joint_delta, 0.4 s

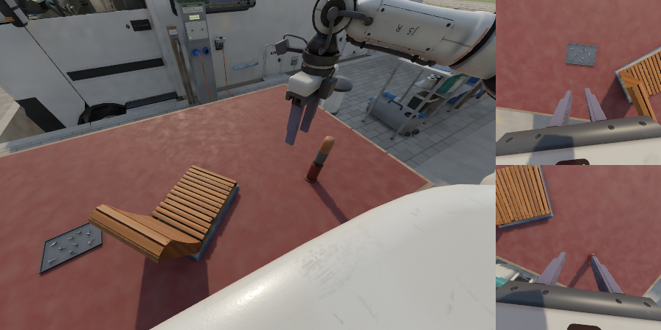R joints 111 65 -98 109 -78 98 23, 417 -319 234, 0 0 -100, 36 -93 -1, 65. L joints 139 73 -124 112 -73 98 56, 379 373 259, 0 0 -100, 34 -94 0, 32. Torso joints 333. Base. Head -25 50. Camera 140 -33 538, 58 -27 -77, -42 -91 0

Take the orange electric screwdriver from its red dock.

R540572494501501543745500 L500500500501499499500501 B500500500
